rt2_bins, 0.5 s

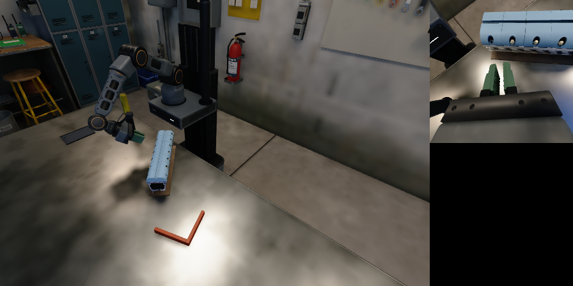R 448 232 862, -69 45 -57, 53 85 3, 11. Base. Camera 835 1017 1476, -60 -51 -62, -66 75 2

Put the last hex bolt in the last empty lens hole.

0 158 79 120 113 105 196 225 128 128 128
